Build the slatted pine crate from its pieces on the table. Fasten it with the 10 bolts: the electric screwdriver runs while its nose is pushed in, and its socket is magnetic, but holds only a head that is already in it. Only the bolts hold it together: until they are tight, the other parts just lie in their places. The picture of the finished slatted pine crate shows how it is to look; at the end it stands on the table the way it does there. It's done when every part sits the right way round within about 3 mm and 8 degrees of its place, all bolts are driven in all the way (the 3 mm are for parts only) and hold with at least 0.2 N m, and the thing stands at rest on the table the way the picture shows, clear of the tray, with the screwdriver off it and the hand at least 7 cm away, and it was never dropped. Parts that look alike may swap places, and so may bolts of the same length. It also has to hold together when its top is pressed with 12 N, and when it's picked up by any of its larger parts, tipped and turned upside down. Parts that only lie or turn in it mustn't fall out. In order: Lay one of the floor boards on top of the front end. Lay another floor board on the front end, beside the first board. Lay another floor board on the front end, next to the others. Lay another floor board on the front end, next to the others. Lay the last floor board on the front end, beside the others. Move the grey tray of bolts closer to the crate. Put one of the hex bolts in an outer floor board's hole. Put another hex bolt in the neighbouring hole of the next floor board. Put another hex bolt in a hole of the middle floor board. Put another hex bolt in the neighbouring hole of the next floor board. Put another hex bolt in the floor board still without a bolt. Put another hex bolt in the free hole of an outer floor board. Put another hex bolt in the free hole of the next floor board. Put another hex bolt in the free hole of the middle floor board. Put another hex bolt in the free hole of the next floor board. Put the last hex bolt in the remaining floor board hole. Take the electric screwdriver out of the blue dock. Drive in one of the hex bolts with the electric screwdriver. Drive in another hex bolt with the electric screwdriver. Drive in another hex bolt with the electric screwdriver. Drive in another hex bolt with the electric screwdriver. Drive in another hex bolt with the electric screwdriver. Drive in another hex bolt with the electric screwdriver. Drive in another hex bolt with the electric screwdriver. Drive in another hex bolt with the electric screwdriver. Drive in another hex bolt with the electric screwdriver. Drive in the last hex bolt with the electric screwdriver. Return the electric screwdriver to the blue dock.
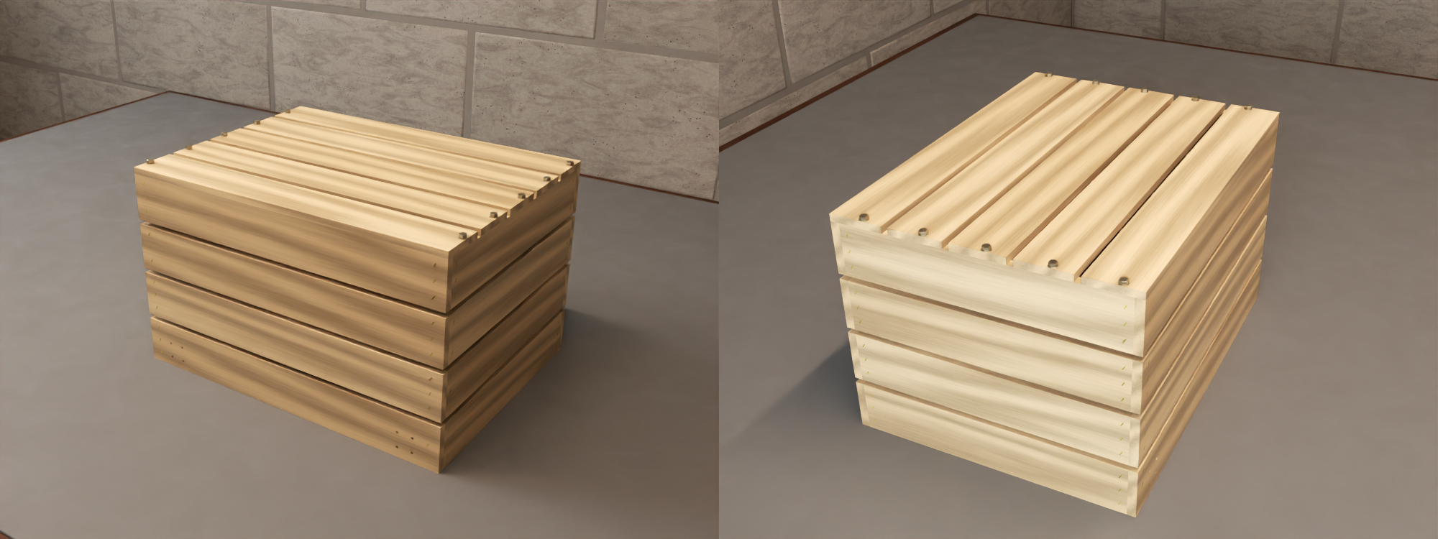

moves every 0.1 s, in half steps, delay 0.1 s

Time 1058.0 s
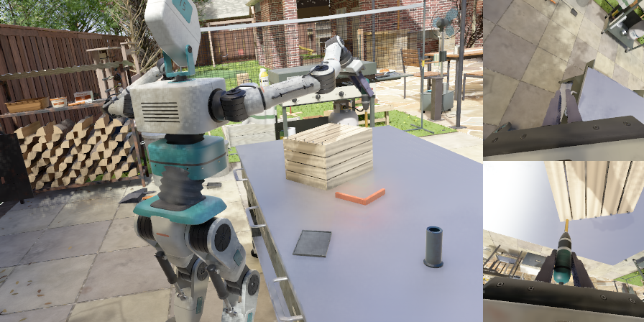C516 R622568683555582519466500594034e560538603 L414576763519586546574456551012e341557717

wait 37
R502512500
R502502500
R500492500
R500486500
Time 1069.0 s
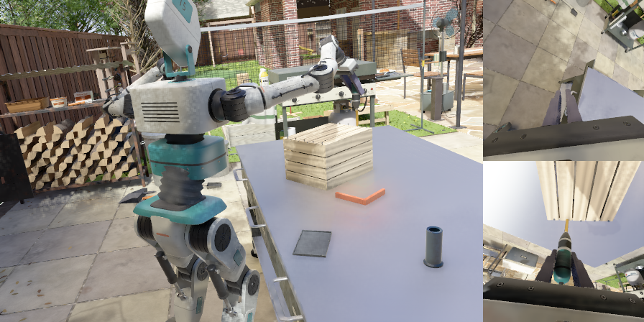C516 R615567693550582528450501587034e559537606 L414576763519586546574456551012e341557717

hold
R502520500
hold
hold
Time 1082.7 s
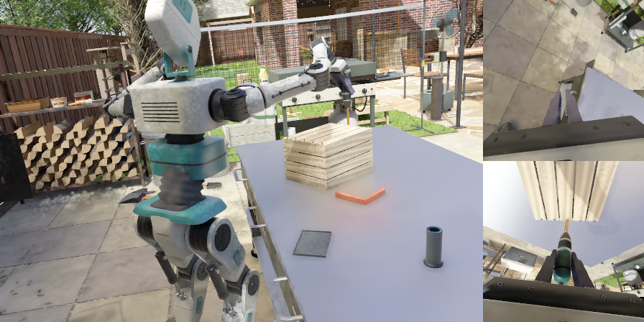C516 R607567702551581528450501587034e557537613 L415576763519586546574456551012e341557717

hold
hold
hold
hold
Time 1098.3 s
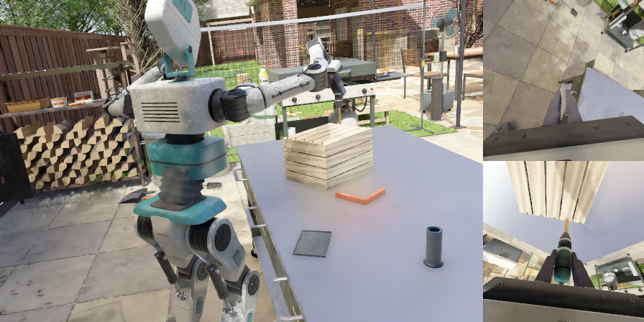C516 R599568712545581537436501577034e556537617 L415576763519586546574456551012e341557717

hold
hold
R500516500
hold
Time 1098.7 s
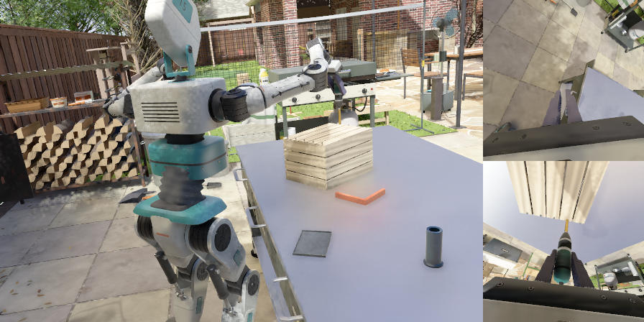C516 R599568712545581537436501577034e556537617 L415576763519586546574456551012e341557717

R502518500
hold
hold
hold
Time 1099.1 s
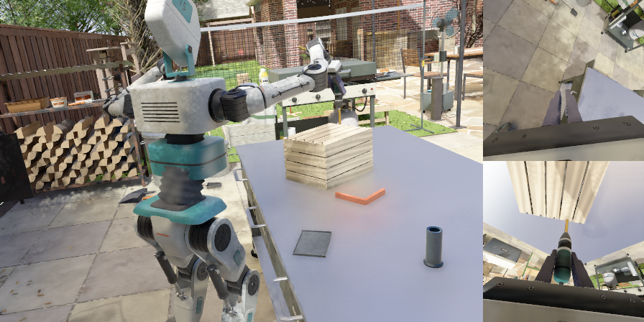C516 R599568711545581537436500576034e556537616 L415576763519586546574456551012e341557717

hold
hold
hold
hold
hold
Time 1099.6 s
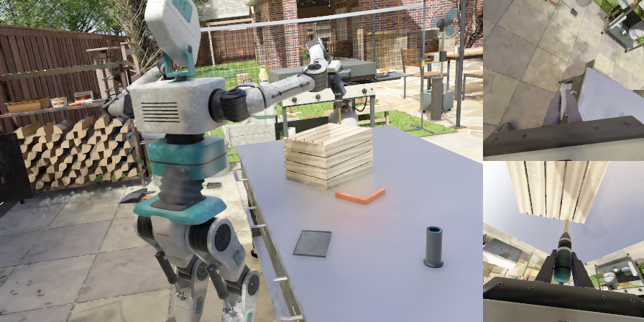C516 R599568711545581537436501577034e556537616 L415576763519586546574456551012e341557717

Re500496500
hold
hold
hold
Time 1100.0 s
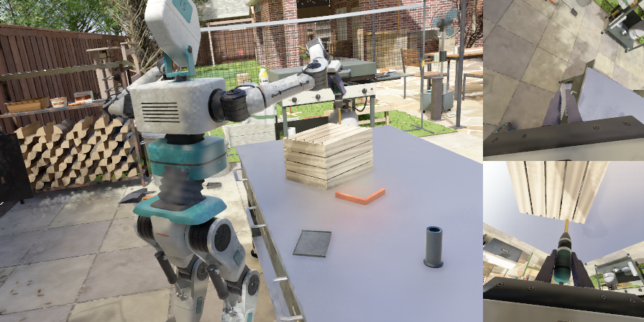C516 R599568712545581537436501577034e556536616 L415576763519586546574456551012e341557717

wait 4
R500514500
R500504500
R502494500
R502486500
R498478502
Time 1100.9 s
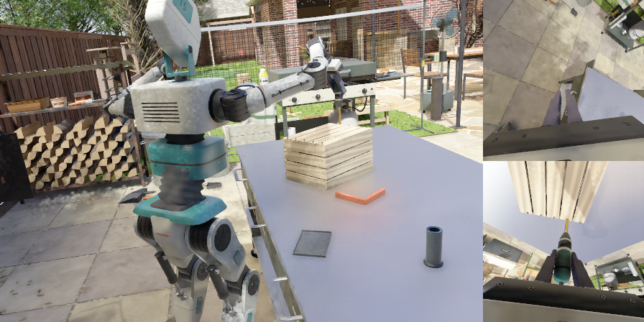C516 R600567712544582537436500577034e555535617 L415577763519587546574456551012e341557717

R492464510
R482466522
R475482536
R475494543498500500500
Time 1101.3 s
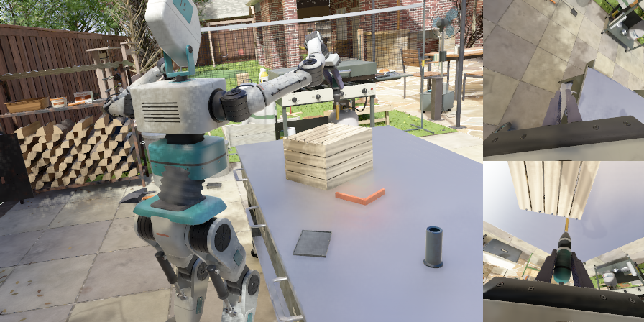C516 R597561715544582536436500577034e553532621 L415576763519587546574456551012e341557717

R477498534
R482498522
hold
hold
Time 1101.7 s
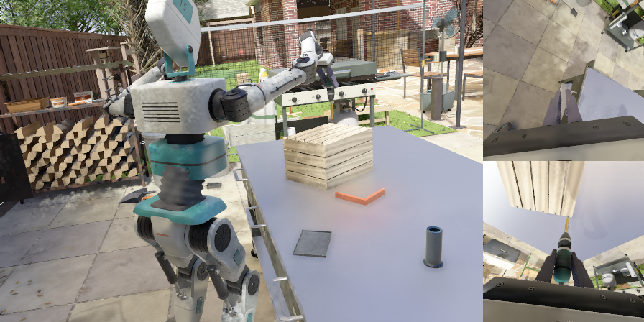C516 R593561722544583535436501577034e548531628 L415576763519587546574456551012e341557717

hold
hold
hold
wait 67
R496502499502500500500
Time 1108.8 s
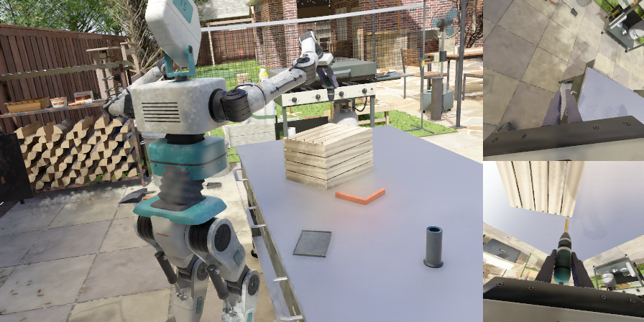C516 R593561722543583535436501577034e548531628 L415577763519587546574456551012e341557717

R491506496
R493506495
R498504498
R500504500
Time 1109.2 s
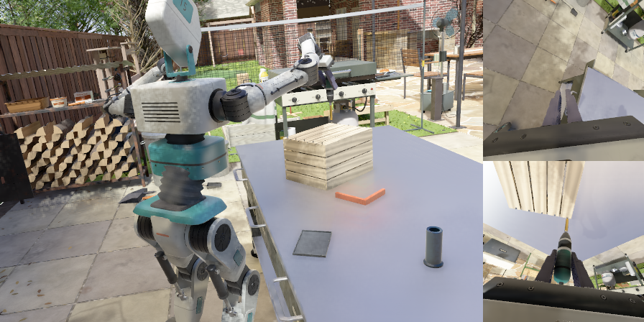C516 R592563721544582536436500577034e549532627 L415576763519587546574456551012e341557717

R500506500
R500506498
R498504498
R498504500
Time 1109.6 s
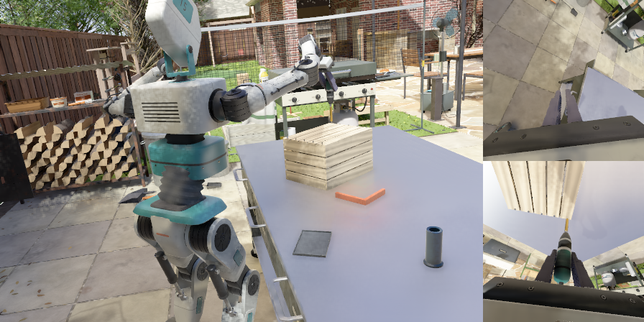C516 R592565721544582536436500577034e550533626 L415577763519587546574456551012e341557717

R500506500
R500506500
R500510500
R500512500
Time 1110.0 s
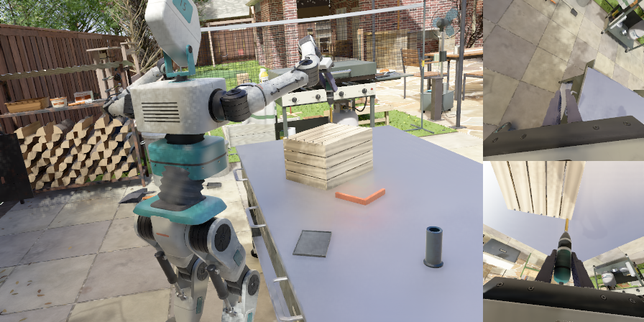C516 R592565721544582536436501577034e550533626 L415576763519586546574456551012e341557717

R500512500
R500512500
R500512500
R500514498
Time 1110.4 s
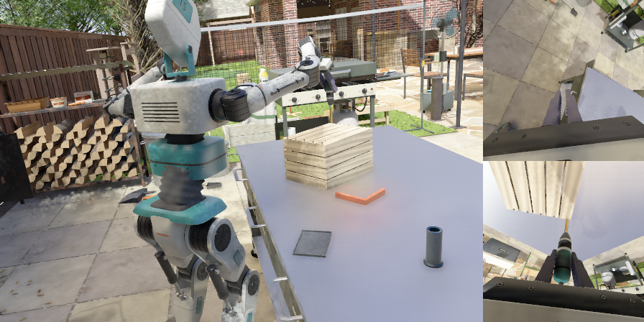C516 R592566721545581537436500577034e551534626 L415576763519587546574456551012e341557717

R500514498
R498516498
R498516500
hold
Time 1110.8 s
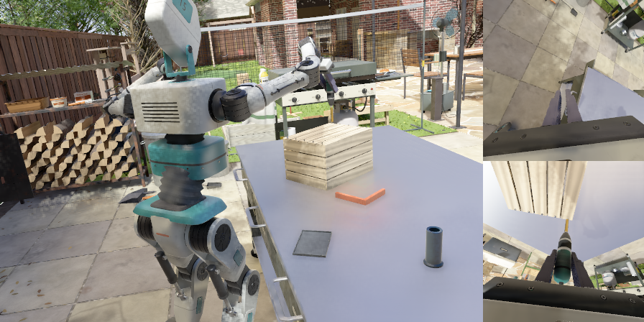C516 R592566721545582536436502577034e551534625 L415576763519586546574456551012e341557717

hold
hold
R500516498
R496516501499498504500
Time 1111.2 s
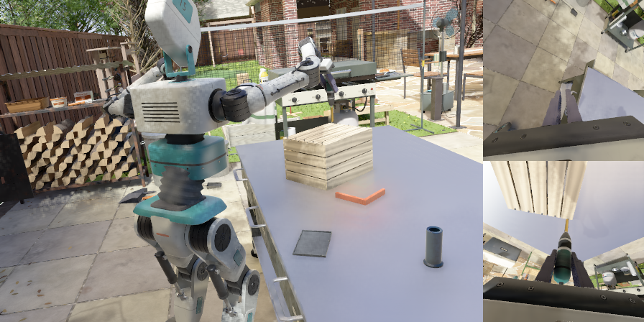C516 R593566720545582536436502577034e551534625 L415576763519586546574456551012e341557717

R500516508
hold
R503518495
hold
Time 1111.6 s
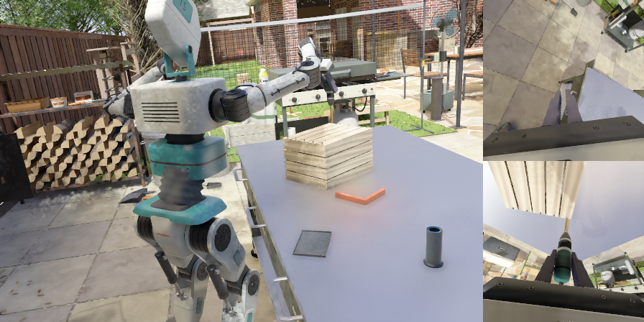C516 R593566721546581537435501576034e551534625 L415576763519586546574456551012e341557717

hold
hold
R503518505
hold
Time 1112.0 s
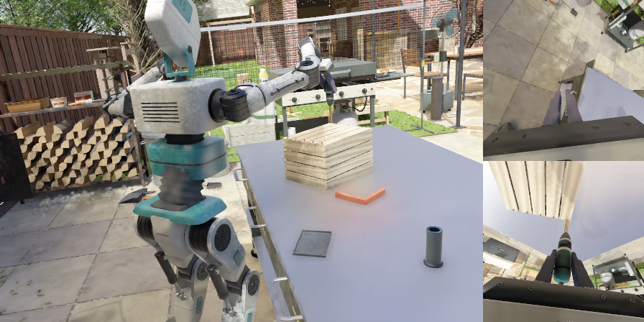C516 R592566722544581538435500576034e551534625 L414576763519586546574456551012e341557717

hold
hold
hold
hold
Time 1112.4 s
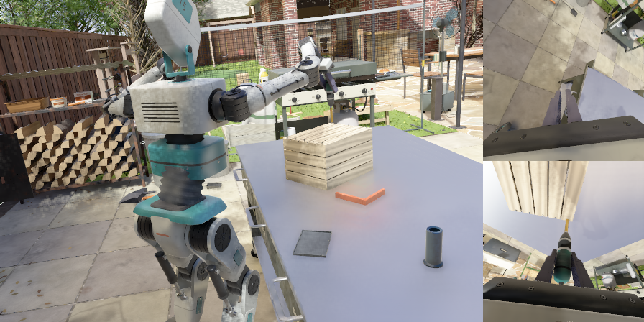C516 R591566721544583536435501576034e551534626 L414576763519586547574456551012e341557717

R506516501
hold
hold
hold
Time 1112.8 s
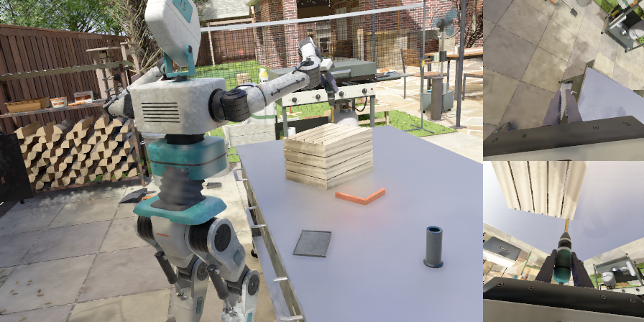C516 R593566720545581536435502576034e551534625 L415576763519586546574456551012e341557717

hold
hold
hold
hold
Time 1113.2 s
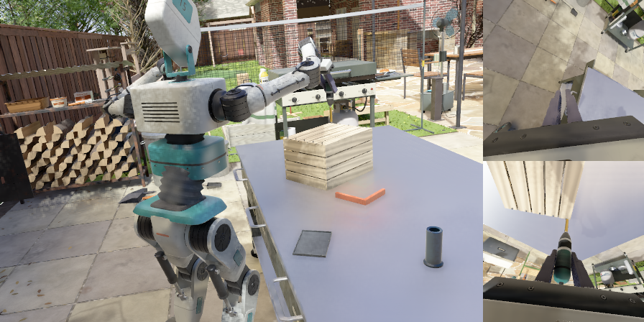C516 R593566721545581538435501576034e551534625 L415576763519586546574456551012e341557717

hold
hold
hold
hold
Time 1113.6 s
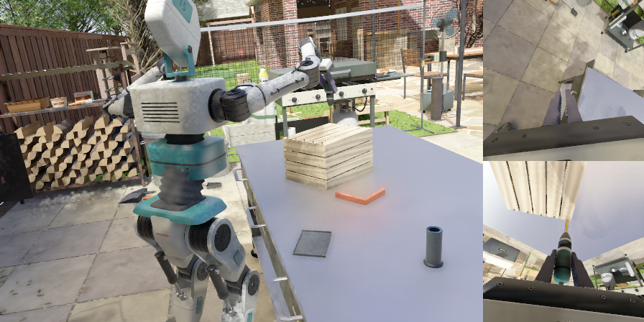C516 R592566721544582537435501576034e551534625 L414576763519586546574456551012e341557717

hold
hold
hold
hold
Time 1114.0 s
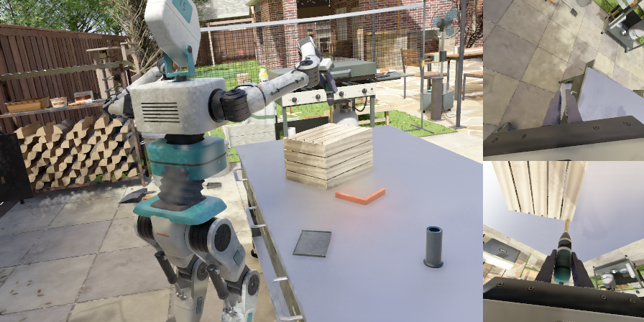C516 R592566721544582537435500576034e551534625 L414576763519586546574456551012e341557717

hold
hold
hold
Re502492498
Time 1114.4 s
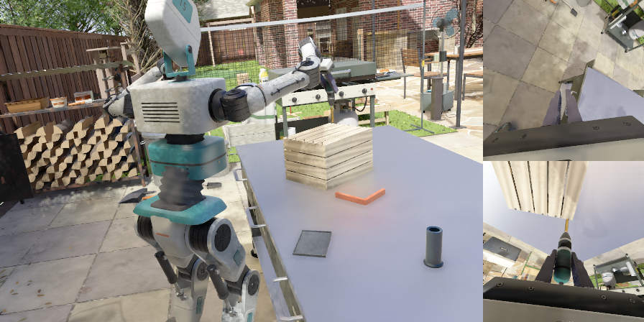C516 R592566720545582536435502576034e551534625 L415576763519586546574456551012e341557717

hold
hold
hold
hold
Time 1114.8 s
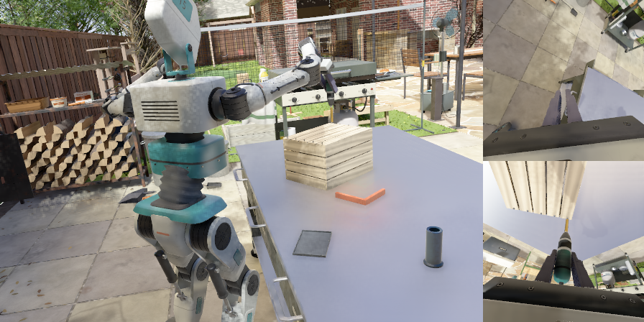C516 R593566721546581537435502576034e551532625 L415576763519586546574456551012e340556716

hold
hold
hold
hold
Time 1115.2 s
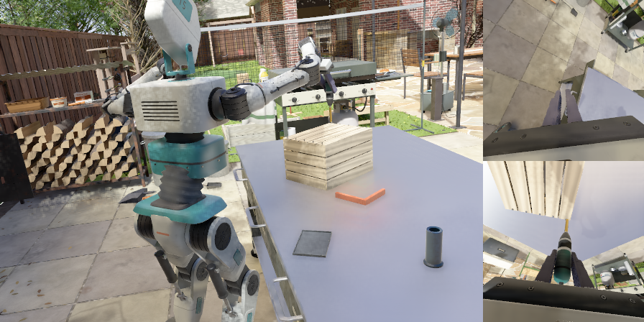C516 R592566722545581538435500576034e551533624 L415576763519587546574456551012e340556716

hold
hold
hold
hold
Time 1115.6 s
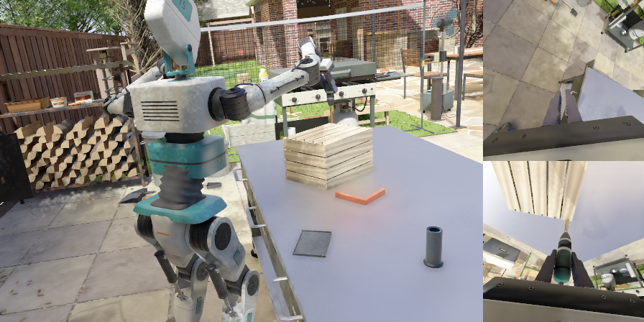C516 R592566721544582537435501576034e551532625 L414576763519586546574456551012e340556716

hold
hold
hold
hold
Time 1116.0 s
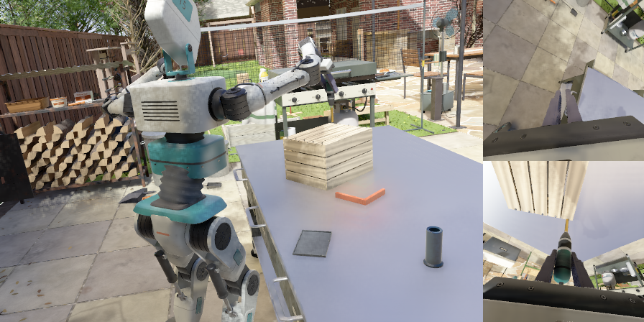C516 R592566721544582536435502576034e551532625 L415576763519586546574456551012e340556716

hold
hold
hold
hold
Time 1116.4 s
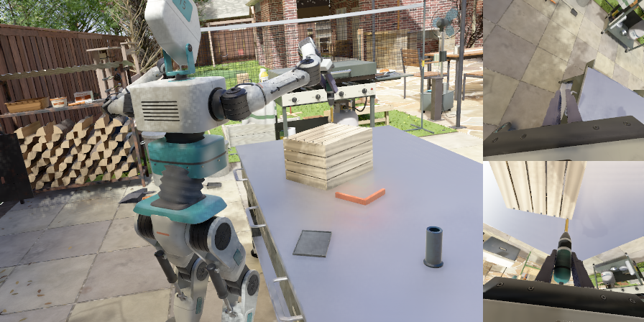C516 R593566721545581537435501576034e551533624 L415576763519586546574456551012e340556716

hold
hold
hold
hold
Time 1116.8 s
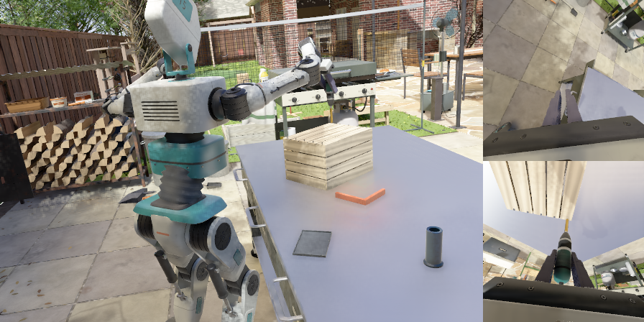C516 R592567721544582537435501576034e551533625 L415576763519587546574456551012e340556716

hold
hold
hold
hold
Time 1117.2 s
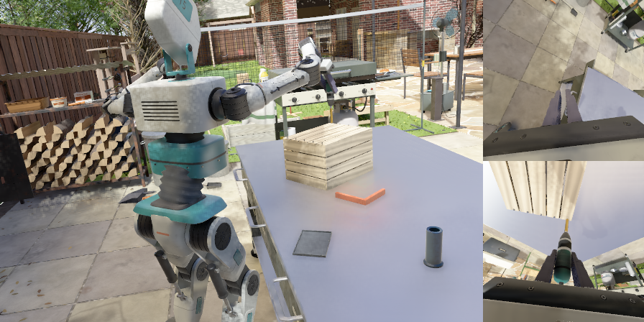C516 R592567721544582537435501576034e551533625 L415576763519587546574456551012e340556716

hold
hold
hold
hold
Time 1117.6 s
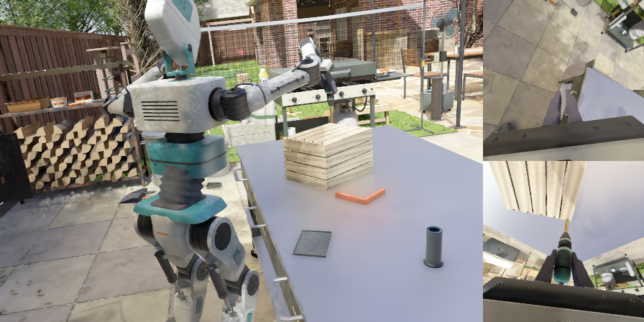C516 R592567721544582537435501576034e551533625 L415576763519586546574456551012e340556716

hold
hold
hold
hold
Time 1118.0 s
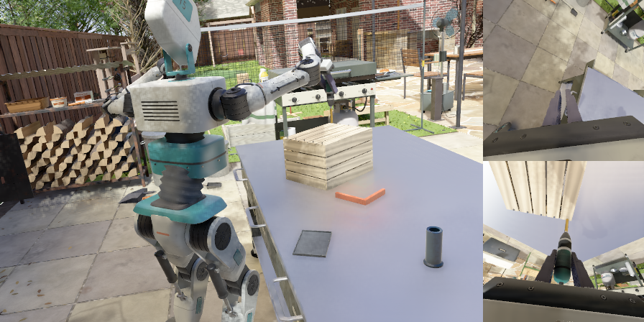C516 R592567721544582537435501576034e551533625 L415576763519587546574456551012e340556716

hold
hold
hold
hold
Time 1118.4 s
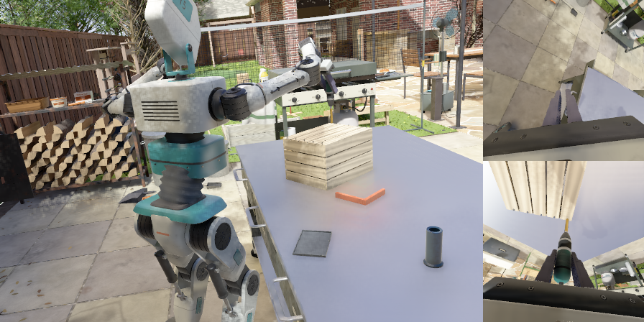C516 R592567721544582537435501576034e551533625 L415576763519587546574456551012e340556716

hold
hold
hold
hold
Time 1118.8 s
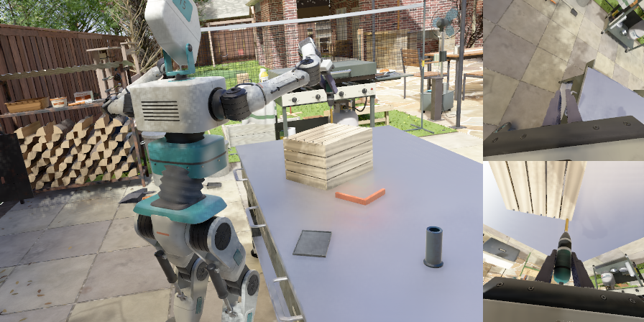C516 R592567721544582537435501576034e551533625 L415576763519587546574456551012e340556716

hold
hold
hold
hold
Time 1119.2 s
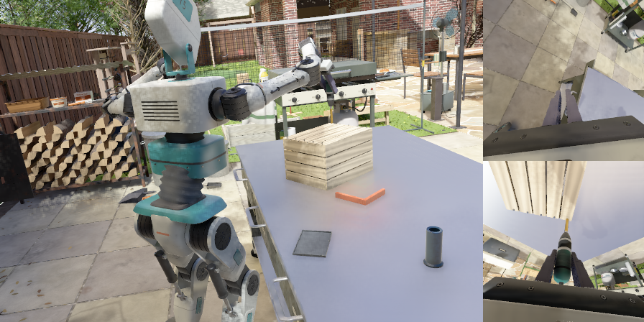C516 R592567721544582537435501576034e551533625 L415576763519587546574456551012e340556716

hold
hold
hold
hold
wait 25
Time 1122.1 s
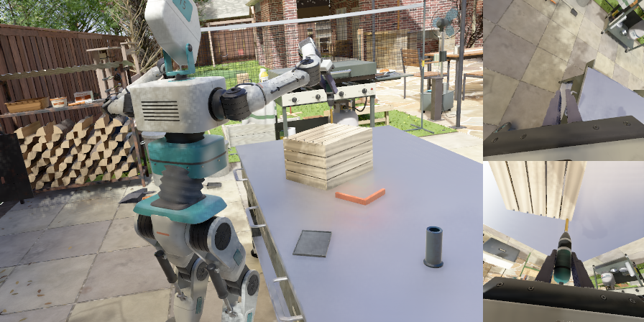C516 R592567721544582537435501576034e551533625 L415576763519587546574456551012e340556716

hold
hold
hold
hold
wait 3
